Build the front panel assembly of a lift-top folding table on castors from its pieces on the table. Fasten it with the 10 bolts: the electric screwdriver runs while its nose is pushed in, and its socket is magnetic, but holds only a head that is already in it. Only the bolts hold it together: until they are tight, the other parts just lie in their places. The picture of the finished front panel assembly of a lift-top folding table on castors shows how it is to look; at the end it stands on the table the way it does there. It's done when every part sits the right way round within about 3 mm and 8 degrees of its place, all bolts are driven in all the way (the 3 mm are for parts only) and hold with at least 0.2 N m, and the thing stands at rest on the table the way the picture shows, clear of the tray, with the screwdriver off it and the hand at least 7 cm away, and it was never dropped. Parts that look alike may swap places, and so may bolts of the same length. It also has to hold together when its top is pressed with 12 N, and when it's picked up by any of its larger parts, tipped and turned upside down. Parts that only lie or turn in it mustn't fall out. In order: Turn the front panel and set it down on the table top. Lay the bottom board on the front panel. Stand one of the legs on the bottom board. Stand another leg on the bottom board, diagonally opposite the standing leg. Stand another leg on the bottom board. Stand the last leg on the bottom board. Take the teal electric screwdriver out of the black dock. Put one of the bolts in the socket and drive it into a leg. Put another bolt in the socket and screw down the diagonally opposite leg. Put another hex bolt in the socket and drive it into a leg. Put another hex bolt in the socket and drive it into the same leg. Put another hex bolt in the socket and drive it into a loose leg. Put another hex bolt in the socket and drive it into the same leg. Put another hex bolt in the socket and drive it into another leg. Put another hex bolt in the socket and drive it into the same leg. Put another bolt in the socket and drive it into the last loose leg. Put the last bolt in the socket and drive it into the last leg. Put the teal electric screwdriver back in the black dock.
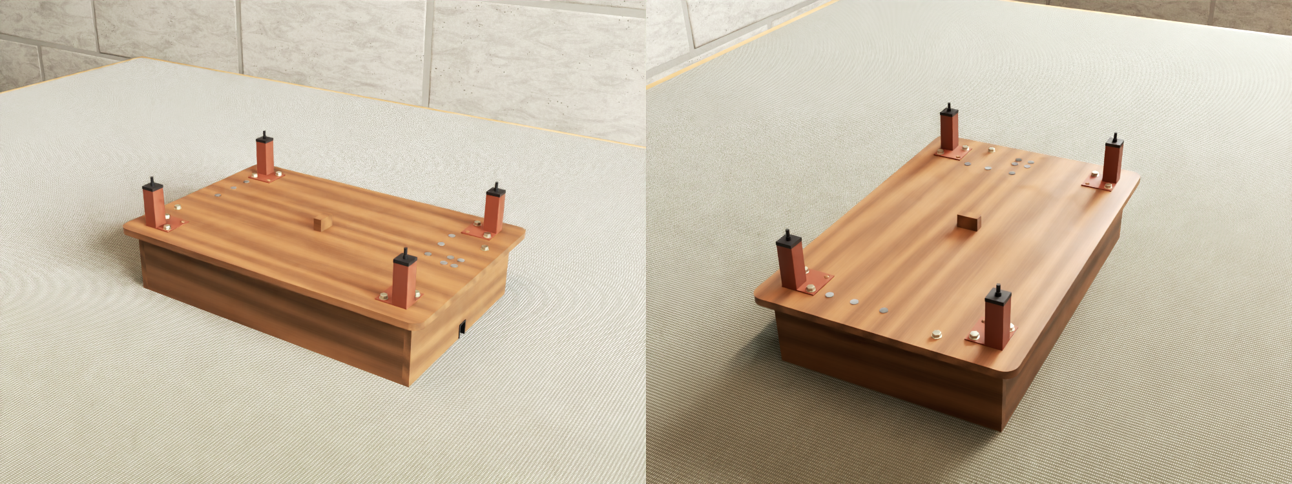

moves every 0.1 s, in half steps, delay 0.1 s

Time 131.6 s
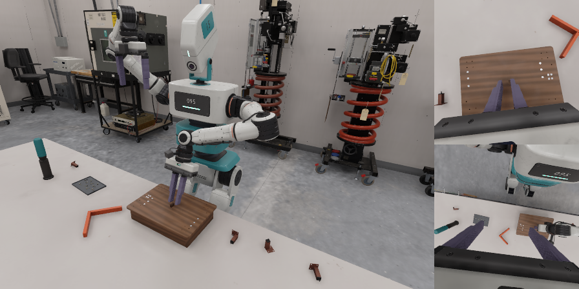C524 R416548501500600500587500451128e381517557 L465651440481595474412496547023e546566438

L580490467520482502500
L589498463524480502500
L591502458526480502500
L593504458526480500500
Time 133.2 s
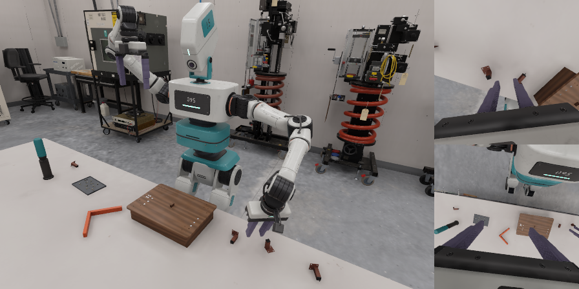C524 R416549501500600500587500451128e380516557 L543658406487593535402493481039e581572449

L546510476509490493500
L529508490505494494500
L514504495502498496500
hold
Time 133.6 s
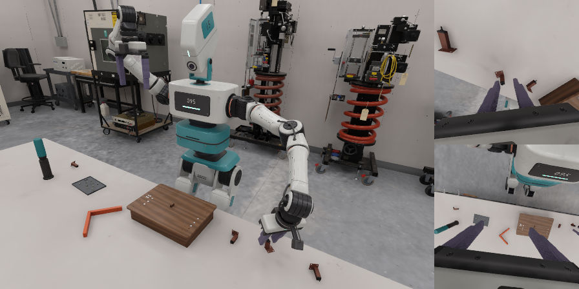C524 R416548501500600500587500451128e381517557 L552660402488591541404499474039e573575445

hold
hold
hold
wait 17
L502504502500498500486
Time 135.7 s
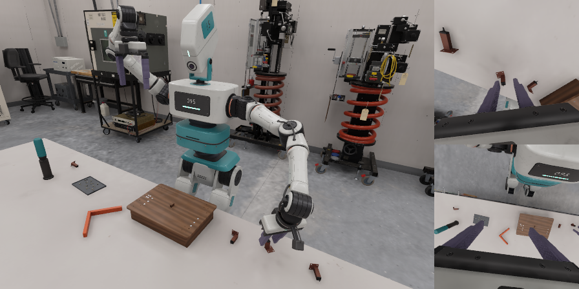C524 R416548501500600500587500451128e381517557 L552660401489591540403499474039e572575445

L504510504
L507520507500496500500
L509528511500492500500
L509530511500492500500
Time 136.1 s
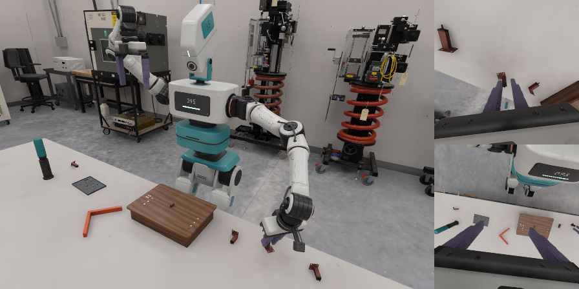C524 R416548501500600500587500451128e381517557 L554664403487591540404500470025e574577446

L507528509500494500500
L504522506500496500500
L502516504
L498510502
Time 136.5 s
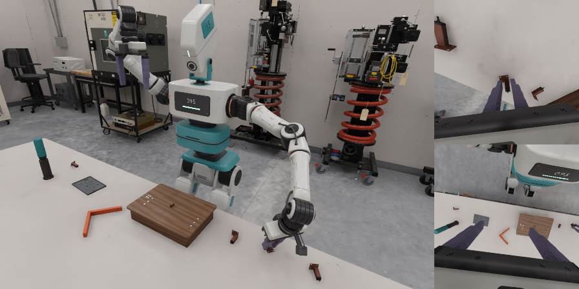C524 R416548501500600500587500451128e381517557 L555669404486591540405500467025e575579446

L498508502
hold
L500502500
hold
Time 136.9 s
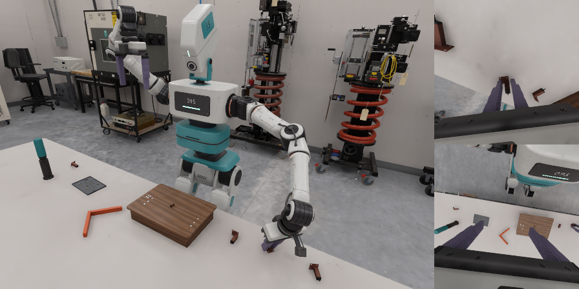C524 R416548501500600500587500451128e381517557 L555671405486591540405500467025e575579446

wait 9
L500500500500500500476
hold
hold
hold
hold
hold
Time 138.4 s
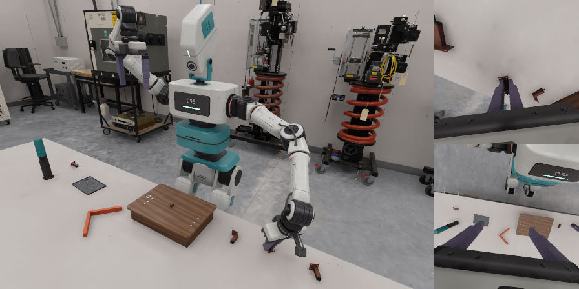C524 R416548501500600500587500451128e381517557 L554670405486591540405500467012e575579446

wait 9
R496504502500502500500 L500498500
R488512505500504502500e493496513 L500492500
R475524508500508506500e492494525 L496480502498502500500
R461540513503514508500 L491470507496508502500
R447556518503518510500e477520532 L483460511494520502500
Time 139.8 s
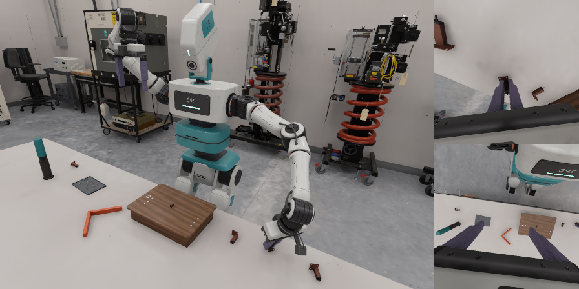C524 R413551502498600501585502448128e380516560 L554668405486591539405499468012e576577447

R434566521503522514500 L473452518490532505500
R428572524501524516500 L464450525484544505500
R428574524501526516500 L456452532483554507500
R428574524501526516460e473532534 L451456534484560505500
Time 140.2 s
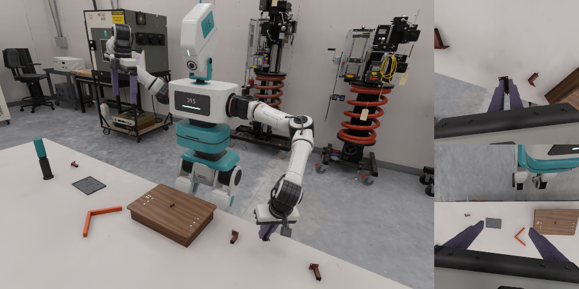C524 R400565506489599504575511435128e373522567 L549659409492594534401495491012e584571451

R428576526501526516460 L450464532484562503500
R430574528499524516460 L450472532486564503500
R432574526497524516460 L451476534488564501500
R432572524497524516460 L451478536490564499500
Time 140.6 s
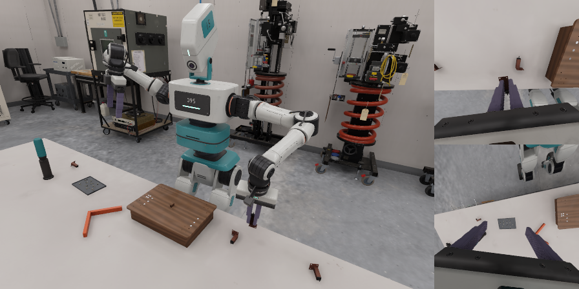C524 R384582512479597507559519422098e367530574 L538651416503597522408494538012e587568454

R432572524497524516460e484536527 L451480534490564497500
R430572526497524518462 L450484532492564495500
R428570528497524518500 L449488534493564493500e466484477
R426570526495524518500 L449490534495564490500
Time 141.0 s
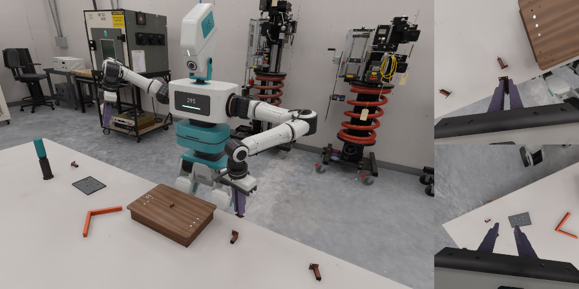C524 R367600519467594511538524411037e362542582 L526646425515599508442502582012e582565450

R426572526493522519500 L451494534497564490500
R430574528493522519500 L451498536499562488500
R432574528493522519500 L449500536501562484500
R430572528493522519500e492556525 L449504534503562482500
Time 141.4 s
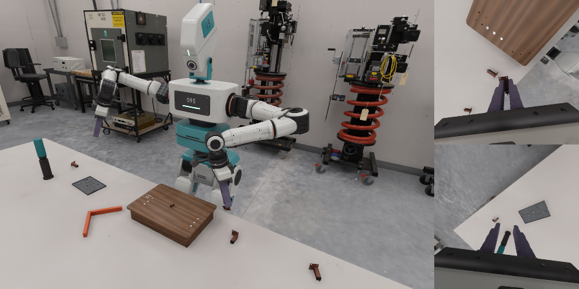C524 R353614524458590514521525405037e360550587 L516645432523597497482507598012e573564445

R426570526492522519500 L449512534503562482500e411490471
R424570526492522519500e496554520 L452516532503558482500
R426572524490522521500 L456516528503550484500
R426574526490522521500e499540512 L466516521505538486500
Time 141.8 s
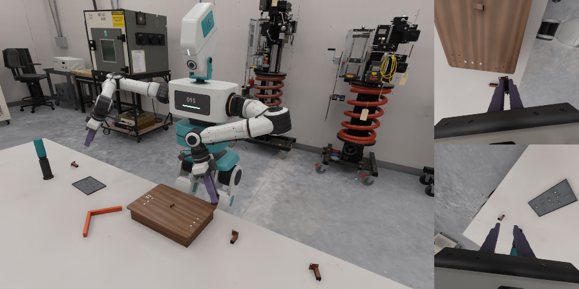C524 R337630530449584518501521402037e359561591 L505647440533593485529505596012e554562439

R428570522490520521500 L477510514503526490500
R430572522488518519500e500530500 L489506509502514494500
R432572524488518519500 Le488500499
R436568525488518519500e497520488 L498500500
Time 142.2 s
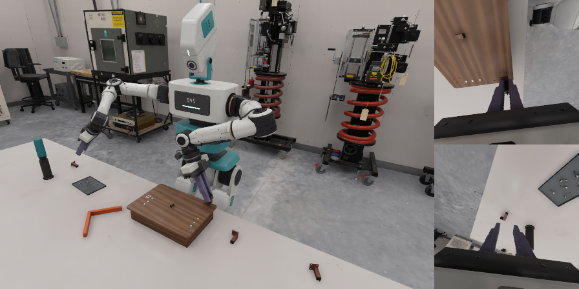C524 R321647536440577521483513402037e358568592 L500649443537590479549500587012e543564438

R443560519488514519500 Le498496500
R453550516491512515500e499532492 L502502500500500500500
R466530507493508509500 Le498494500
R482520505496504504500e500516498
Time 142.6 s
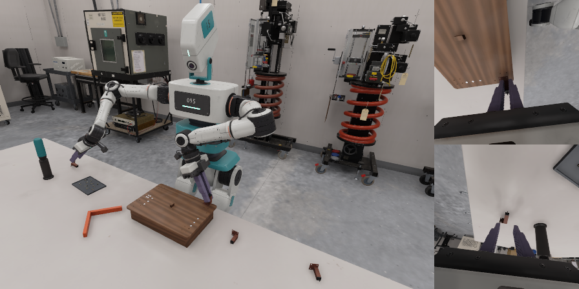C524 R309660540432570523470502405037e357572588 L499649443537590479549500587012e543563438

L498498500e496494500
Re502508506
hold
hold
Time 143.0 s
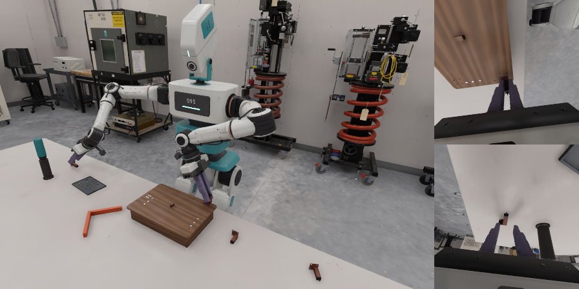C524 R307662541431569523468500405037e357574588 L500649443537590479549500587012e543563438

hold
R500500500
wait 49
L500502498
L502508498500502500500
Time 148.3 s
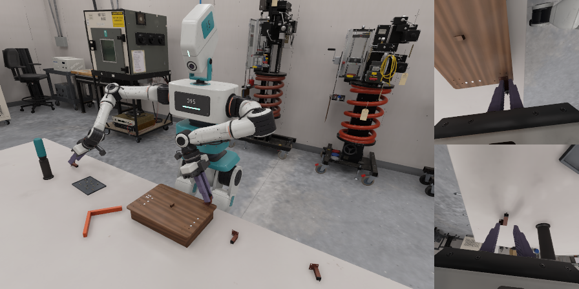C524 R307662541431569523468500405037e357574588 L500649443537590479549500587012e543563438

L502514498
L502520498
L500522500502500502500
L500518500
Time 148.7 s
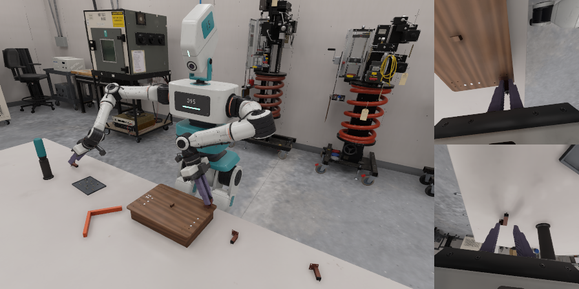C524 R307662541431569523468500405037e357574588 L500653443537590479550500587012e543564437

L500510500
L500510500
hold
hold
hold
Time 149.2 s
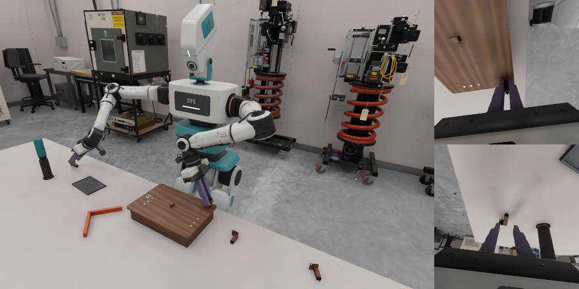C524 R307662541431569523468500405037e357574588 L500654443537591479550500587012e543565437

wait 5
L502506500
L502504500
L502498500
hold
L502498500
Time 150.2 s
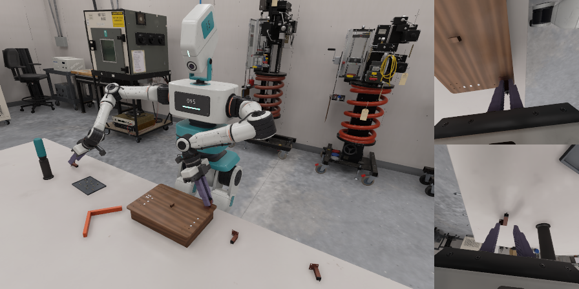C524 R307662541431569523468500405037e357574588 L500654443536591479550499586012e543565437

L502502500
L502508500
L500508500
L500510500
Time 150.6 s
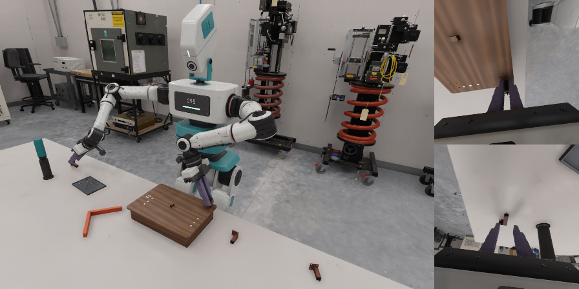C524 R307662541431569523468500405037e357574588 L500654443536591479550500587012e543565437

hold
L500512500
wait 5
L500510500
L500508500
L500504500
L500498500
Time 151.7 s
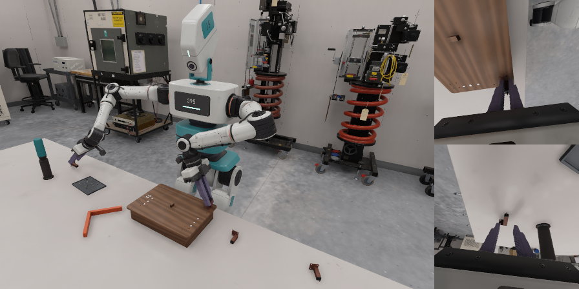C524 R307662541431569523468500405037e357574588 L500654443537591479550500587012e543565437

hold
hold
L500504502
L500508500
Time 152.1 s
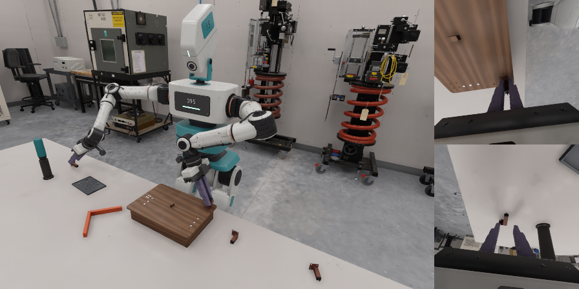C524 R307662541431569523468500405037e357574588 L500654443536591479550499587012e544565437

L500508500
L500510500
L500512500
hold
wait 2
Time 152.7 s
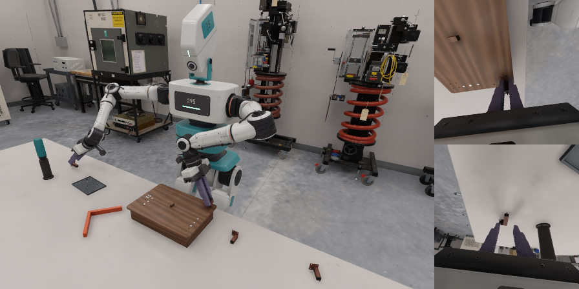C524 R307662541431569523468500405037e357574588 L500654443537591479550500587012e543566437

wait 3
L500510500
L500506500
L500502500
L500498500
hold
L498498500
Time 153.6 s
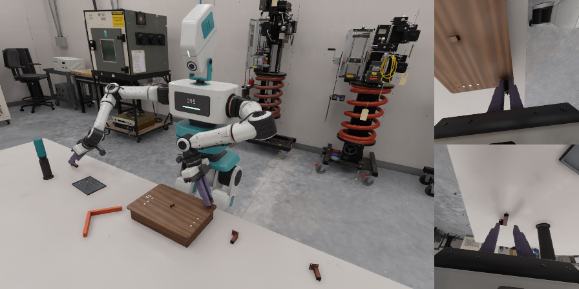C524 R307662541431569523468500405037e357574588 L500654443536591480550499587012e544565437

L498502502
L500508500
L500508500
L500510500
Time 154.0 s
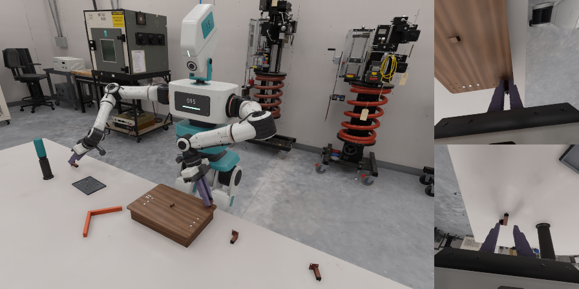C524 R307662541431569523468500405037e357574588 L500654443536591479550500587012e543566437

L500510500500500500500
hold
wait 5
L502508500
L502506498
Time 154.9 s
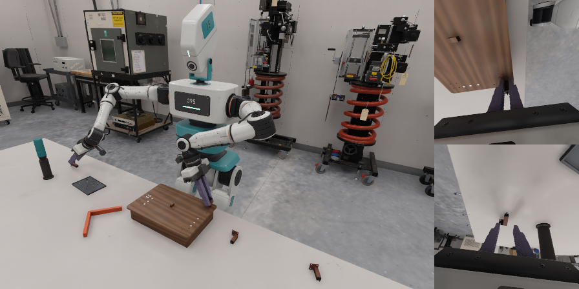C524 R307662541431569523468500405037e357574588 L500654443537590479550500587012e543566437

L502502500
L502500500
L500498498
L500496496
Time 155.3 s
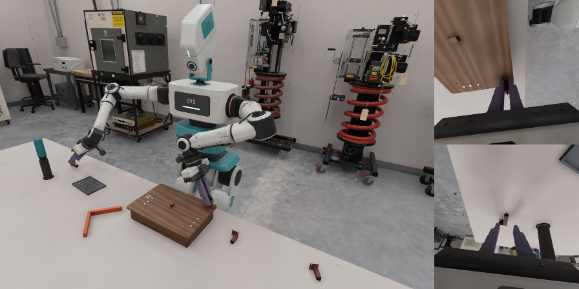C524 R307662541431569523468500405037e357574588 L500654443536591479550500586012e543566437

L498498496
L500504498
L500508500
L500508500
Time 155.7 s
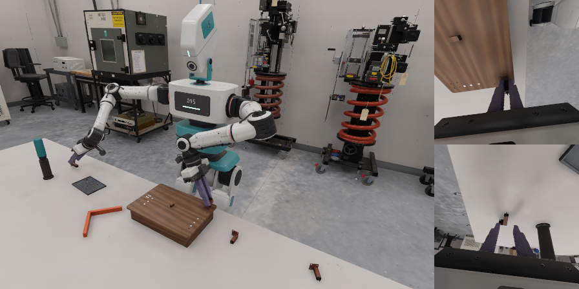C524 R307662541431569523468500405037e357574588 L500654443537591479550500587012e543566437

L500508500
L500510500
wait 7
L500508500
L500506500
L500502500
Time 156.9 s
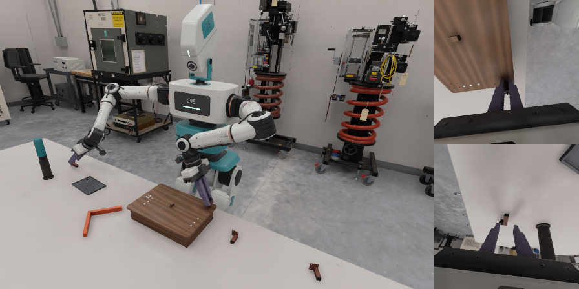C524 R307662541431569523468500405037e357574588 L500654443537591479550500587012e543566437

L500498500
L500496502
L498496502
L498500502
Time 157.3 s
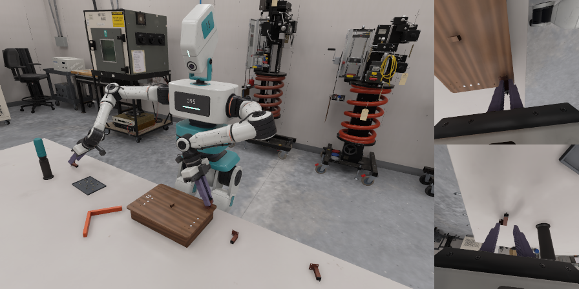C524 R307662541431569523468500405037e357574588 L500653443536591479550500587012e543565437

L498504502
L500506502
L500508502
L500508500
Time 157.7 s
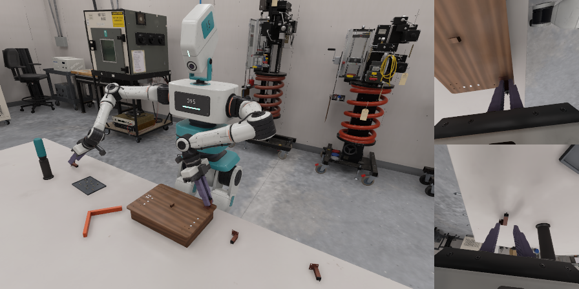C524 R307662541431569523468500405037e357574588 L500654443537591479550500587012e543566437

L500510500
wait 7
L500506500
L500504498
L500500498
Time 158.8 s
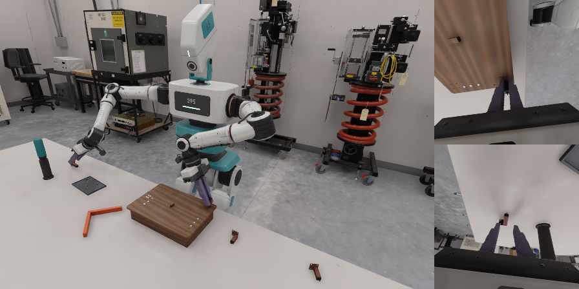C524 R307662541431569523468500405037e357574588 L500654443537591479550500587012e542566437

L500496498
L500496498
L500500498
L500506498
